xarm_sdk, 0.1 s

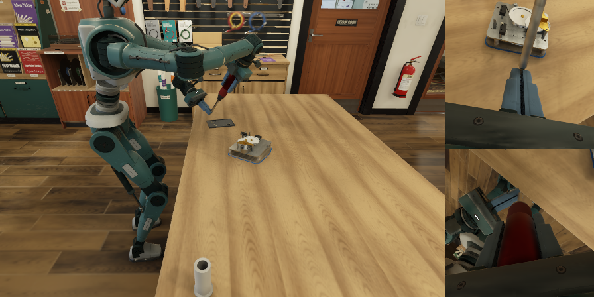R 482 -187 288, -37 37 -85, 43 -74 -51, 36. L 414 -120 150, 58 -57 -58, -70 -71 0, 2. Base. Camera 204 -1240 605, 21 84 -50, 97 -23 1
right.set_servo_cartesian([482.5, -186.9, 287.9, -149.0, 6.8, 34.2])
right.set_gripper_position(275)
left.set_servo_cartesian([413.8, -119.8, 150.0, -179.9, -54.3, -44.8])
left.set_gripper_position(13)
base.move(0.0, 0.0, 0.0)

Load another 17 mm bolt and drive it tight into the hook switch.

right.set_servo_cartesian([481.2, -186.0, 285.9, -149.0, 7.0, 34.3])
right.set_gripper_position(2)
left.set_servo_cartesian([416.5, -122.7, 156.3, -179.8, -55.1, -44.9])
left.set_gripper_position(1)
base.move(0.0, 0.1, 0.0)
